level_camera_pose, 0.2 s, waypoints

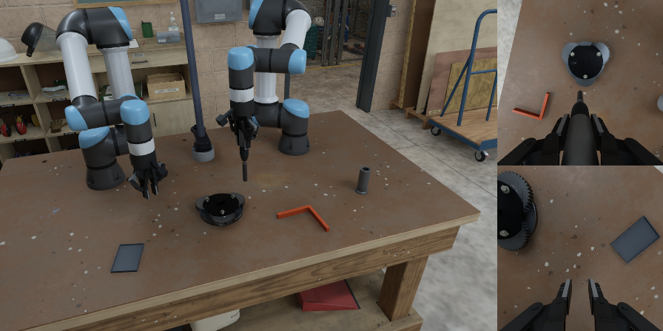R -327 675 951, 0 100 1, -64 1 -77, 24. L -25 559 1066, 1 100 0, -64 1 77, 34. Camera 825, -1 52 85, 100 1 0
R418669488500600501436501423024 L494640517501600500436501577034

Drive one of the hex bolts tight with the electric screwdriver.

R418669488500600501437501423024 L486642515500600500436500577024
